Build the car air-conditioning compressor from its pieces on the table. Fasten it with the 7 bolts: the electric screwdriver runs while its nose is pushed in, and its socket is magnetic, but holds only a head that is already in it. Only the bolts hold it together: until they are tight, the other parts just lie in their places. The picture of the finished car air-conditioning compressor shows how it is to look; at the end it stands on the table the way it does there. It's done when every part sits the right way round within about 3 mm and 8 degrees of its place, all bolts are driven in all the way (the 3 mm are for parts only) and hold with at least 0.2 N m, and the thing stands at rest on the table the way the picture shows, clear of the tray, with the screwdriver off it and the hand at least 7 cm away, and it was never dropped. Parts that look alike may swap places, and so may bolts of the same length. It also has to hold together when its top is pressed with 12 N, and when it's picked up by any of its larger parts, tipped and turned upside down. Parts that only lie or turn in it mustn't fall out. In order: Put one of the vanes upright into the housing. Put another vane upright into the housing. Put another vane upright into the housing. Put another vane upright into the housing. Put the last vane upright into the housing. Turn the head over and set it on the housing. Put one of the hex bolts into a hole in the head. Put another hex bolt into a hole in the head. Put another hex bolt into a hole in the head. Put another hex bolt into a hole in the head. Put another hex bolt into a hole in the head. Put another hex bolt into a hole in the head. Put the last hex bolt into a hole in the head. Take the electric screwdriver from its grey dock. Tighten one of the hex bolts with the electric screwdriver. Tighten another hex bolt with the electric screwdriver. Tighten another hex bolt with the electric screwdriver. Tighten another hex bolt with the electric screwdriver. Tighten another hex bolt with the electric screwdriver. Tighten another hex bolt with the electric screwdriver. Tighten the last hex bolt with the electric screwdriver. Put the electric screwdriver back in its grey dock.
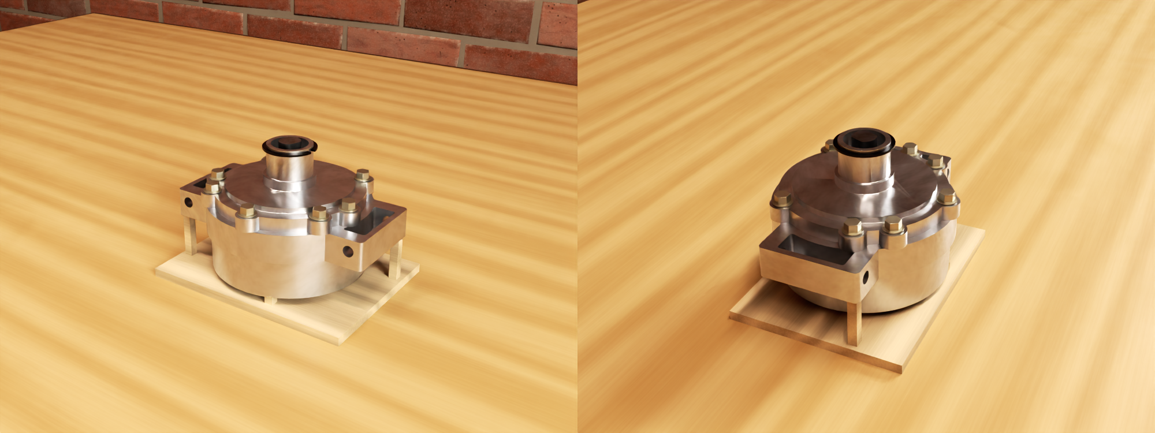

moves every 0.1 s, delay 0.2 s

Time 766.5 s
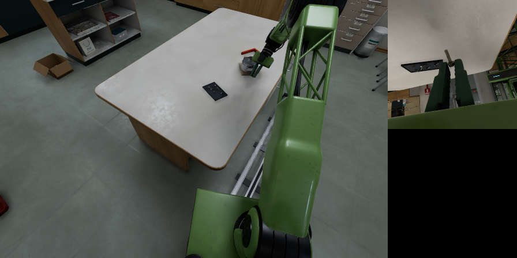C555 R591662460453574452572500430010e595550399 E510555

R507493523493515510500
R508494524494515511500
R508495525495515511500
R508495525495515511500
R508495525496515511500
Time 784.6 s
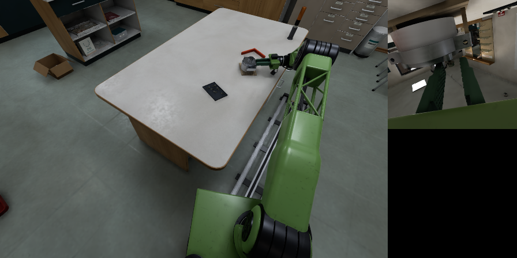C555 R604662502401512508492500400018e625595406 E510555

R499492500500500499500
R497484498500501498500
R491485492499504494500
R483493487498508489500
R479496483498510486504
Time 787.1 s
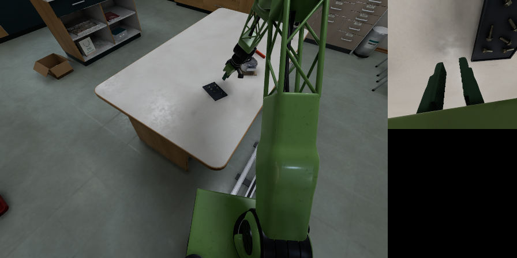C555 R551672469477594525427500432028e563521384 E510555

R483504483491508492500
R482504482490508492500
R483505482489508493500
R489510488492506495500
R494514494496504497500
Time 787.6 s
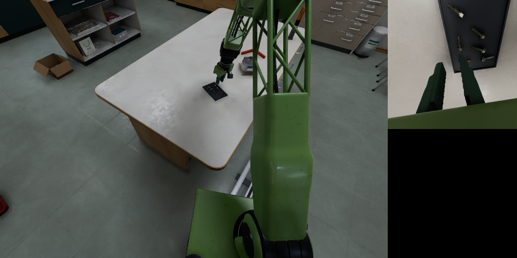C555 R541674460492599510418500443025e550519383 E510555

R498512497
R498507499
hold
hold
R500500500
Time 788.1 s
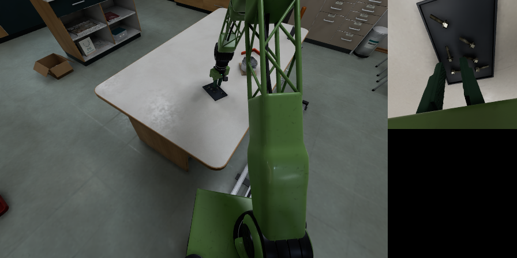C555 R539679458497600505415500447025e545523386 E510555

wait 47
R500500500499500500492
R500501500
R501503501
R501504501
R501504501
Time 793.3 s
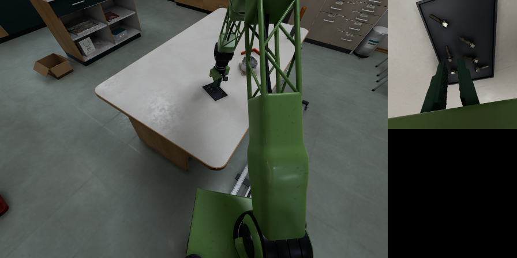C555 R539679458496600504415499447018e545523386 E510555

R500503501
R500503500
R500503500
R500503500
R500504500
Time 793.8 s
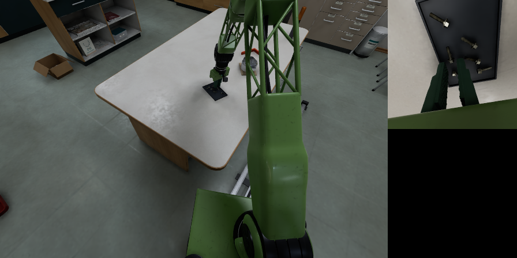C555 R539681458496600504415499447017e545525387 E510555

R500504499
R500503499
R500503500
R500504500
R501505500
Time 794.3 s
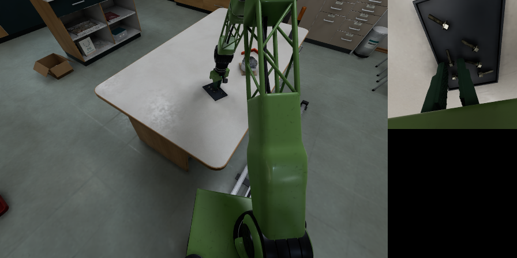C555 R539683458496600504415499447017e545526388 E510555

R501499500
hold
hold
hold
hold
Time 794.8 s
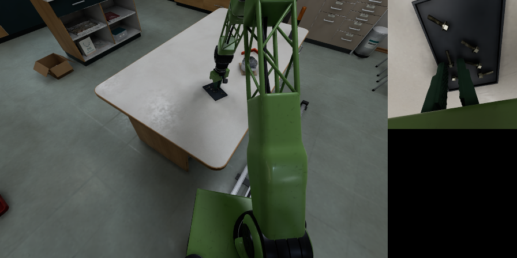C555 R539683458496600504415499447017e545526388 E510555

hold
R501500501500500500497
R501501501
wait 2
R500500500500500499486
hold
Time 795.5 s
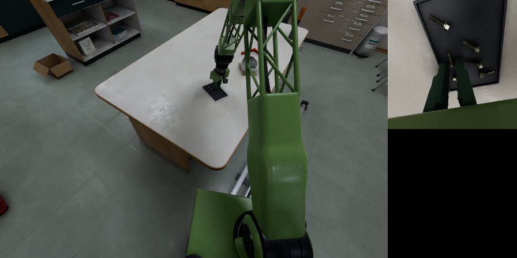C555 R539683458496600504415499447014e545526388 E510555

R500500500500500500500
hold
hold
hold
hold
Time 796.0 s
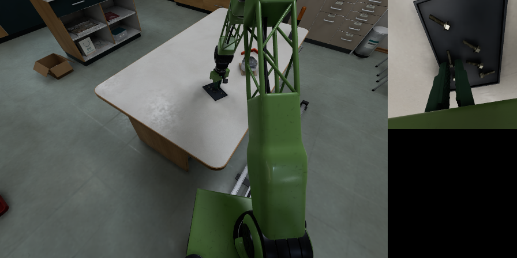C555 R539683458497600504415499447010e545526388 E510555

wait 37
R500497500
R501488501501500501500
R505482505504500503500
R513483511509500506500
R518488516512499508500
R519490516512499507500
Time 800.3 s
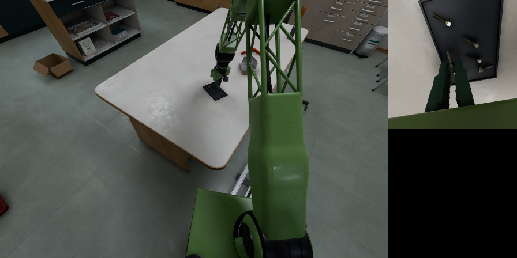C555 R540679459495600507415499447010e547523386 E510555

R517492515510500506500
R515493514510500506500
R515493513509500506500
R514494512508499505500
R513495512508499505500
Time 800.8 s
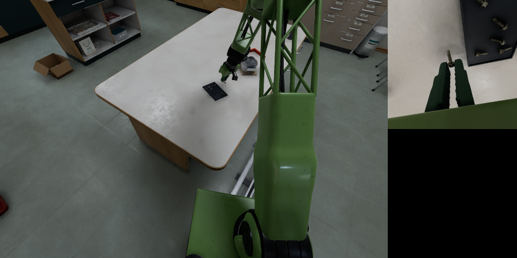C555 R550674467483595526416500446010e558519383 E510555

R512494512509500506500
R513493512509500506500
R514492513509499506500
R513492513510499506500
R517491515512500508500
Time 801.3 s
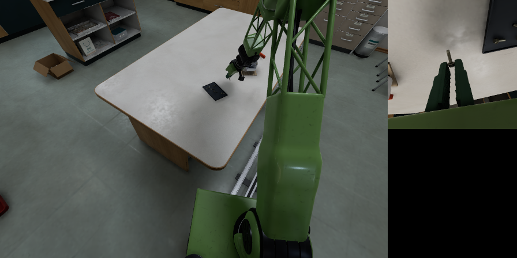C555 R557670473474588539416500446010e567519383 E510555

R522488518514499509500
R525487521515499510500
R525485522516499511500
R525485523516499511500
R527485522516500511500
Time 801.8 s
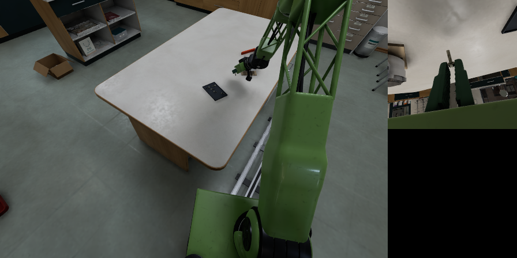C555 R567665482462573557417500444010e579522384 E510555

R526487520516500511500
R525487519516499511500
R524486519516499511500
R524484519516499511500
R524485519515499511500
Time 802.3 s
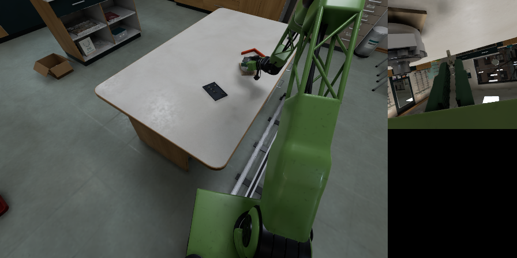C555 R581658493450546573418500443010e594531387 E510555

R524489518514499511500
R516499515511499508500
R506508512507500505500
R498511508
R497509503
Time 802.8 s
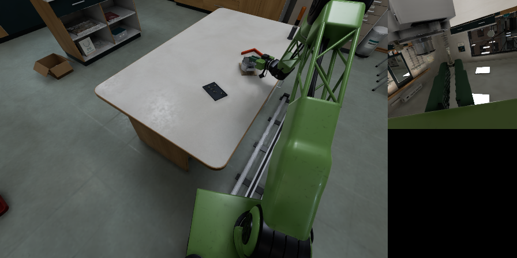C555 R593652503443517580418500442010e606545393 E510555

R498504500
R499502500
hold
R500500500
hold
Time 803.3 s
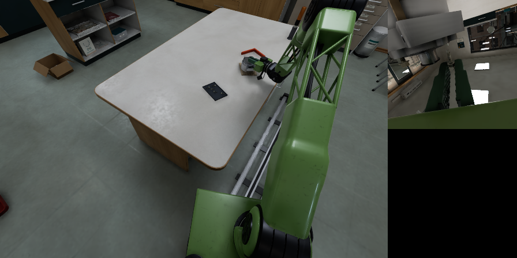C555 R593656505443513581418500443010e606550395 E510555

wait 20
R499501500
R497503500
R496503499
R496503499
R496503499
R496504500
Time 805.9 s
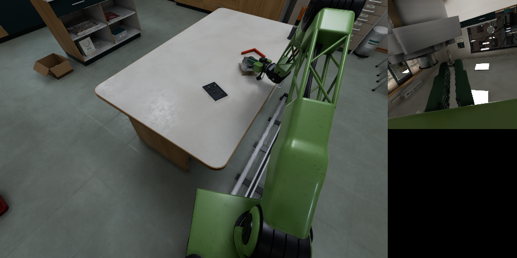C555 R591657505443513581418500443010e606550396 E510555

R497503500
R498502500
R499502499
R500502499
R500503500
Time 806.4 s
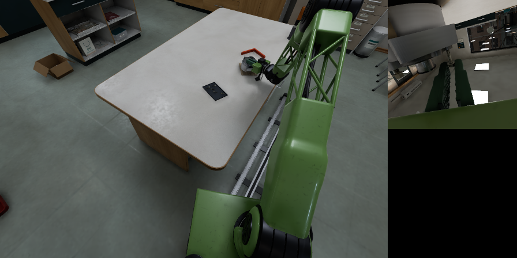C555 R590658505443513581418500442010e605551397 E510555

R500503500
R500504500
R500504500
R501505500
R501504500
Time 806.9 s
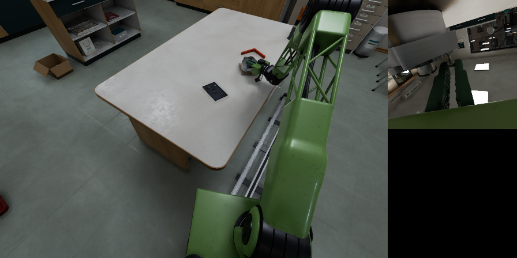C555 R590660504443513581418500442010e605552397 E510555

R501504500
R500503500
R500503500
R500504500
R500504500
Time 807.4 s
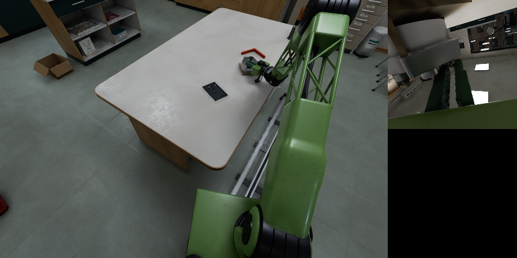C555 R590662504443513581418500442010e606554398 E510555

R500500500
hold
hold
hold
hold
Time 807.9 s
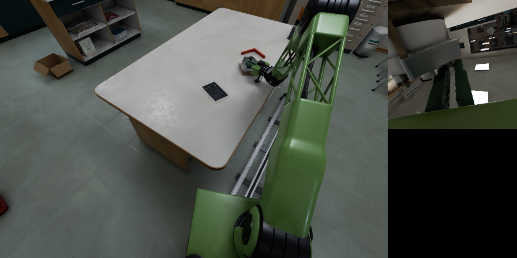C555 R590662505443513581418500442010e606554398 E510555

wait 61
R501500500500500500515
R500500499500500500506
hold
hold
hold
R499492499500499499500
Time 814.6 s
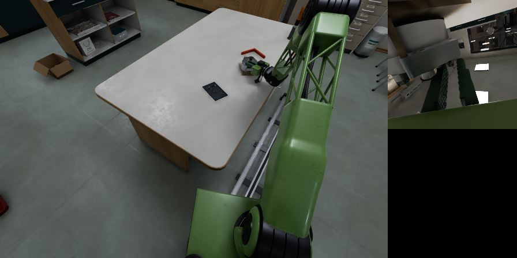C555 R590662504443513581418500442017e606554398 E510555

R497483497498498498500
R490485488494496495500
R482495480490494492505
R477501475487492490500
R477503474487491489500
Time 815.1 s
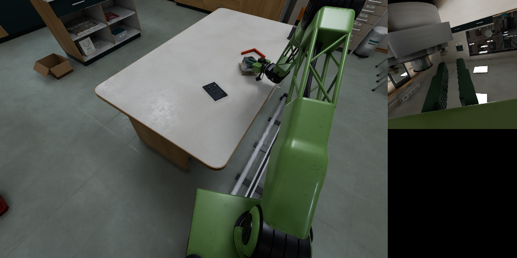C555 R588657502441518579420500440017e604547395 E510555

R479505474487491488500
R480506474487491488500
R478507475488491488500
R477510475488491487500
R479512475488491487500
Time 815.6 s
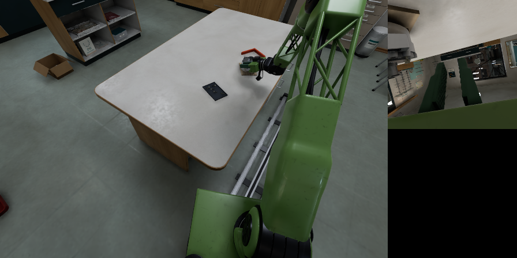C555 R577659488437547562430500428022e597533388 E510555

R481511476489490487500
R481514477490490486500
R481514477491490486504
R481513477491490486500
R482512476491490485500
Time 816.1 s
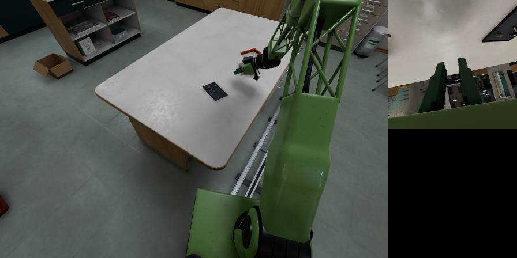C555 R566665475442571540443500418022e586525385 E510555

R482509475492490485500
R483508475492491485500
R484507476492491485500
R483506476493491484500
R484505476494491484500
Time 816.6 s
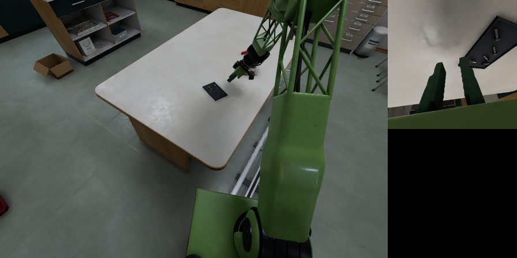C555 R556670463459589519459500409026e572520383 E510555

R484504477495491484500
R485504478495491484500
R485505479495491485500
R490510484497494489500
R495515490498497493500
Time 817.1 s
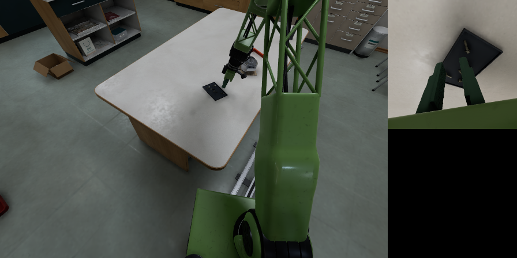C555 R547673451484599505475501403026e556516380 E510555

R499514495
R499509498
R500503499
hold
hold
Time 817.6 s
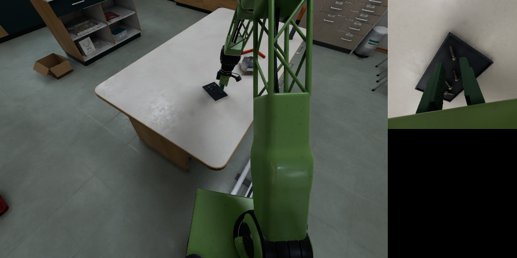C555 R544678446495600501481500402026e549518382 E510555

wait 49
R500500500500499500491
R500502499
R500503499
R499505499500499499500
R499505498
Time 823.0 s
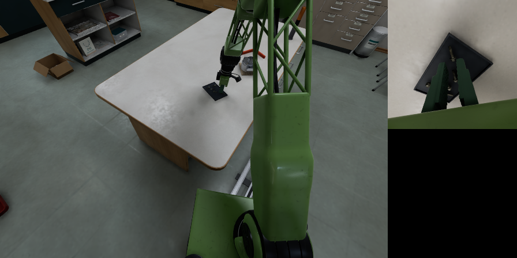C555 R544679445494600501482500402016e550518382 E510555

R500505499
R500504500
R500504500
R500504500
R500504500
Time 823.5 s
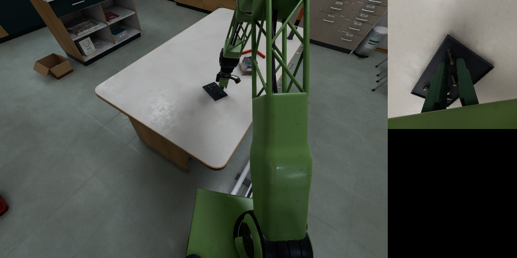C555 R544681445495600501483500402017e549520383 E510555

R500504500
R500504499
R500504499
R500504500
R500503500
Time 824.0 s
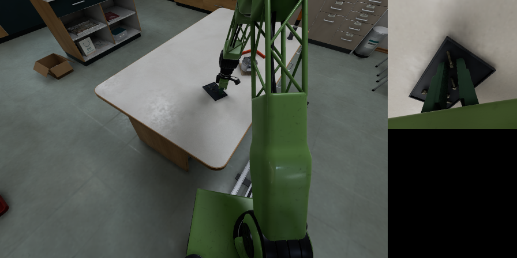C555 R544683445495600501483500402017e549521385 E510555

R500500500
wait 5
R500500500500500500497
R500501500
R499502500
hold
R500502500500500500487
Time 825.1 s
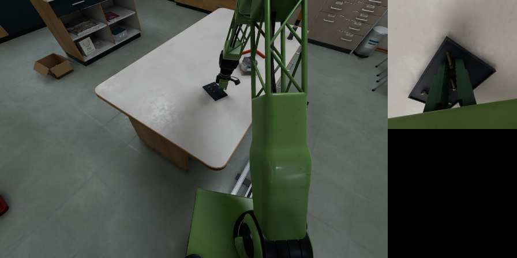C555 R544684445495600501483500402013e549521385 E510555

hold
hold
hold
hold
hold
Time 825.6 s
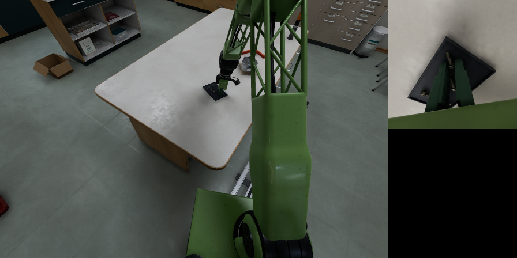C555 R544684445495600501483500402011e549521385 E510555

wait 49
R500496501501500501500
R501486503501500502500
R506478512501500505500
R512476527501499511500
R517478538502499516500
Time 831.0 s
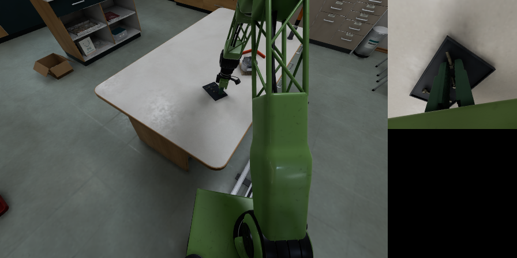C555 R544681445494600502483501402010e550520383 E510555

R518480543503500519500
R518480544504501520500
R519478543504501520500
R521476541504501519500
R523477539504501519500
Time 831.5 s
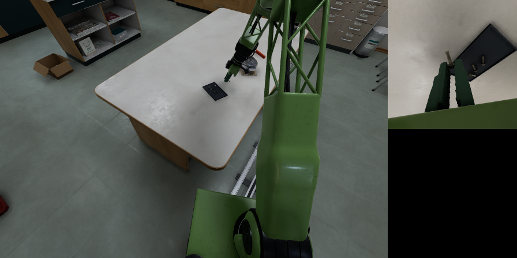C555 R552670464468595505483499401010e566522385 E510555

R526477537504502520500
R528473535504503520500
R531471533505503519500
R532472532505503519500
R534476532504503519500
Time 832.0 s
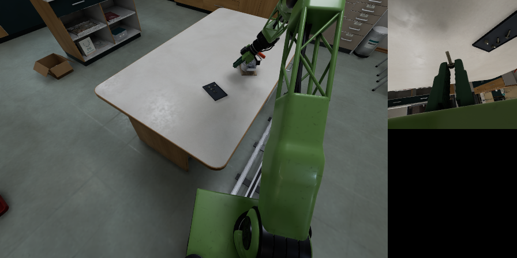C555 R565657484438578512480499402010e585532390 E510555

R534480533504503519500
R535487533505503519500
R537495533505502520500
R537502532505501520500
R534508531505501519500
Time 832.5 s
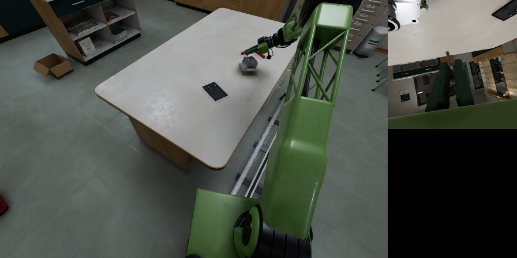C555 R583645502417553521476500403010e603549396 E510555

R530510529505501517500
R527514526504501515500
R524516524504501514500
R515517518503501511500
R504518512501500507500
